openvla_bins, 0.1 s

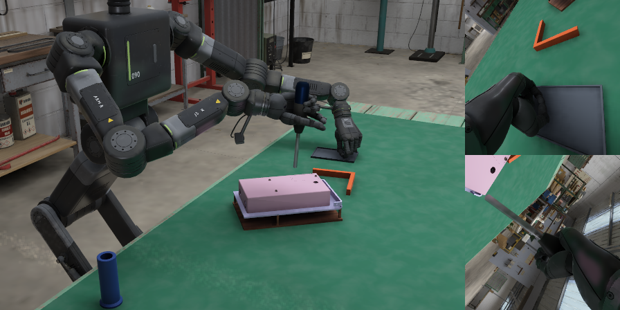R 215 -75 1380, 77 35 -54, 61 -16 77, 0, tips 16 44 122, 23 52 125, 7 51 124, -10 37 75, -23 36 73. L 379 10 1928, 1 93 36, -24 -35 91, 0, tips 18 -39 105, 19 -52 107, 7 -44 66, -10 -41 59, -21 -41 53. Base. Camera 719, -1 -93 -37

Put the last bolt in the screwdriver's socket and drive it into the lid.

128 128 128 128 128 128 0 128 128 128 128 128 128 128 128 128 128 128 128 128 128 128 128 128 128 128 128 128 0 128 129 128 128 127 129 128 128 128 128 128 128 128 128 128 128 128 128
